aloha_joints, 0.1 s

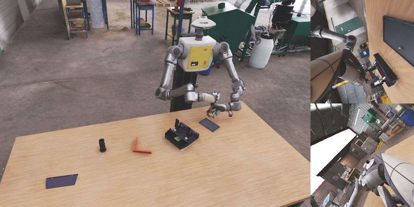R joints 27 27 -9 111 100 -57 46, 588 -45 1091, -42 91 1, 91 42 3, 0, tips 22 62 116, 21 39 76, 5 37 75, -10 34 69. L joints 37 21 -35 90 106 -57 -144, 621 -104 898, 50 -83 -24, 85 53 -3, 0, tips 19 -47 122, 20 -57 125, 7 -48 70, -11 -46 62. Torso joints 733. Base. Camera 1684 -879 1892, -78 24 -58, 27 96 4
[0.646, 0.361, -0.605, 1.570, 1.843, -0.991, -2.507, 0.00, 0.019, -0.047, 0.122, 0.020, -0.057, 0.125, 0.007, -0.048, 0.070, -0.011, -0.046, 0.062, 0.471, 0.465, -0.154, 1.936, 1.752, -0.992, 0.795, 0.00, 0.022, 0.062, 0.116, 0.021, 0.039, 0.076, 0.005, 0.037, 0.075, -0.010, 0.034, 0.069, 0.733, 0.000, 0.000, 0.000]

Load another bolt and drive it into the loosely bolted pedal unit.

[0.646, 0.361, -0.606, 1.571, 1.842, -0.991, -2.507, 0.00, 0.019, -0.052, 0.120, 0.021, -0.052, 0.122, 0.007, -0.048, 0.070, -0.011, -0.046, 0.062, 0.488, 0.478, -0.153, 1.956, 1.741, -0.988, 0.833, 0.00, 0.023, 0.069, 0.112, 0.022, 0.047, 0.060, 0.005, 0.046, 0.063, -0.010, 0.044, 0.059, 0.733, 0.000, 0.000, 0.000]
